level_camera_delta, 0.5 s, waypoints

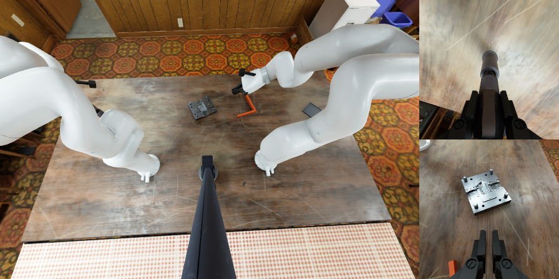R 152 632 543, -77 64 -4, -5 0 100, 8. L -636 593 436, -6 100 -2, 47 1 -88, 29. Camera 782, 0 93 36, 100 0 0

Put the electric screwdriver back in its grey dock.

R500500500500500500501 L501508501500500500471
